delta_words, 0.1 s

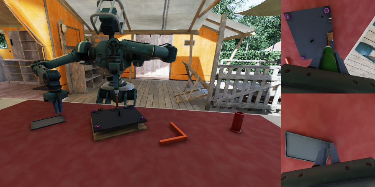R -475 333 698, 0 100 0, 40 0 92, 12. L -132 169 698, 1 100 0, -6 0 100, 34. Base. Camera 370, 1 30 95, 100 -2 0

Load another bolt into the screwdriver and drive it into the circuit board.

R right 0 L right 0 tipaway 0 close 34 B500500500
